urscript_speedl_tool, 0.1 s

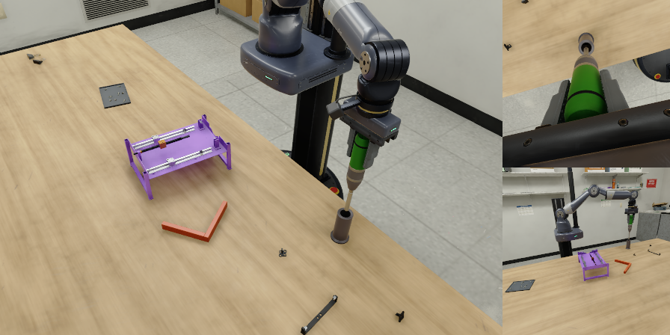R 237 567 662, 0 100 0, -59 -1 81, 37. Base. Camera 842, 1 67 74, 100 -1 0

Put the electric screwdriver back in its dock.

speedl(in_tool([0.000, 0.000, 0.000, 0.00, 0.00, 0.00]), a=5)
rq_move(193)
set_base([0.000, 0.000, 0.00])
